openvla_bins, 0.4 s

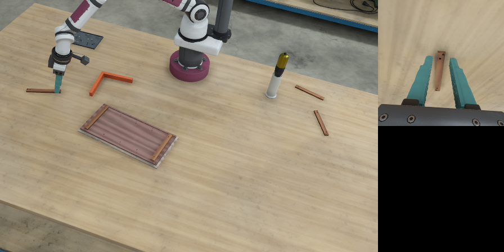R -500 -152 1398, -34 63 70, 4 76 -65, 30. Camera 1781, 9 -66 -75

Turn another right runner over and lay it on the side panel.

127 136 137 128 128 128 95
